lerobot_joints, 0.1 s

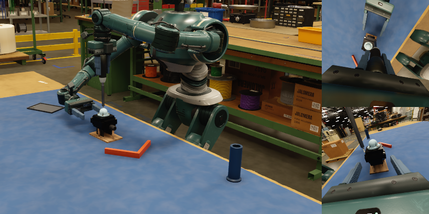R joints 42 35 -64 76 -37 57 -101, 459 -24 832, -8 99 -13, 100 8 0, 84. L joints 97 18 -82 95 -82 99 -2, 428 17 1015, 0 -1 -100, -98 -17 0, 34. Torso joints 354. Base. Camera 1268 1432 1377, -60 -74 -30, -78 62 2
{"right_j1.pos": 42.2, "right_j2.pos": 34.6, "right_j3.pos": -64.1, "right_j4.pos": 76.3, "right_j5.pos": -36.5, "right_j6.pos": 57.3, "right_j7.pos": -100.8, "right_grip.pos": 76, "left_j1.pos": 97.4, "left_j2.pos": 17.6, "left_j3.pos": -82.1, "left_j4.pos": 94.9, "left_j5.pos": -82.1, "left_j6.pos": 98.8, "left_j7.pos": -1.6, "left_grip.pos": 31, "t1.pos": 354.4, "forward.pos": 0.0, "left.pos": 0.0, "turn_left.pos": 0.0}

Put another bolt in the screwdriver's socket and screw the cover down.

{"right_j1.pos": 43.1, "right_j2.pos": 32.7, "right_j3.pos": -66.5, "right_j4.pos": 75.7, "right_j5.pos": -35.8, "right_j6.pos": 54.9, "right_j7.pos": -101.5, "right_grip.pos": 76, "left_j1.pos": 96.4, "left_j2.pos": 18.6, "left_j3.pos": -82.7, "left_j4.pos": 96.3, "left_j5.pos": -82.7, "left_j6.pos": 98.1, "left_j7.pos": -1.4, "left_grip.pos": 0, "t1.pos": 352.3, "forward.pos": 0.0, "left.pos": 0.2, "turn_left.pos": 0.0}
